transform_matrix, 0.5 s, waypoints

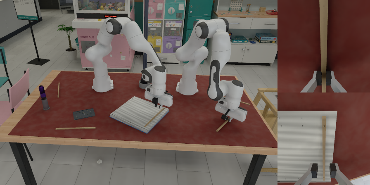R 436 111 94, 0 0 -100, 51 86 0, 24. L 453 594 19, 0 0 -100, -64 -76 0, 8. Camera 1731 66 973, -86 -6 -51, -7 100 0
right matrix: -0.860 0.511 0.000 0.436 0.511 0.860 0.005 0.111 0.003 0.004 -1.000 0.094; gripper: 0.024
left matrix: 0.764 -0.645 -0.001 0.453 -0.645 -0.764 -0.002 0.594 0.000 0.002 -1.000 0.019; gripper: 0.008

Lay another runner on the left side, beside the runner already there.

right matrix: -0.860 0.511 0.000 0.436 0.511 0.860 0.007 0.110 0.004 0.006 -1.000 0.093
left matrix: 0.748 -0.662 0.050 0.455 -0.655 -0.749 -0.104 0.564 0.106 0.045 -0.993 0.089; gripper: 0.000
